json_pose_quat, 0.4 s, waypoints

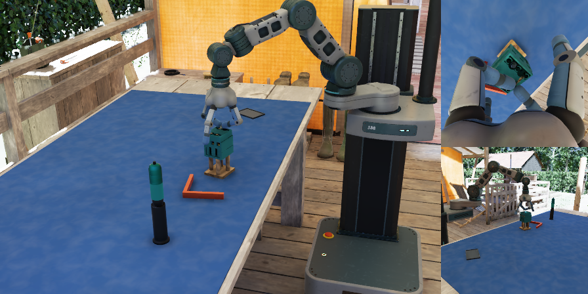R 410 -495 157, 1 0 -100, 26 97 0, 3, tips 0 -11 127, 98 0 155, 0 11 127, -97 0 156. Base. Camera 2001 21 823, -87 -29 -40, -30 95 -3
{"arm": {"position": [0.410, -0.495, 0.157], "rotation": [0.003, 0.130, 0.991, -0.001], "gripper": 0.003, "thumb": [0.000, -0.011, 0.127], "index": [0.098, 0.000, 0.155], "middle": [0.000, 0.011, 0.127], "ring": [-0.097, 0.000, 0.156]}, "base": [0.000, 0.000, 0.000]}

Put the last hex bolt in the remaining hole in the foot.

{"arm": {"position": [0.410, -0.498, 0.157], "rotation": [0.093, 0.130, 0.987, -0.015], "gripper": 0.000, "thumb": [0.000, -0.008, 0.125], "middle": [0.000, 0.007, 0.123], "ring": [-0.098, 0.000, 0.156]}}
